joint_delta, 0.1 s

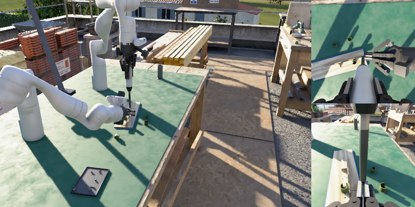R joints -48 74 -56 110 -24 34 127, 468 -134 112, 0 94 -35, 100 1 2, 2. L joints 48 42 2 46 -1 91 -44, 468 -109 296, 0 0 -100, -3 -100 0, 32. Camera 958 -1223 702, -28 86 -42, 95 31 1

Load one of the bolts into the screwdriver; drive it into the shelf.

R500500500500500499500498 L504498516502485500417468
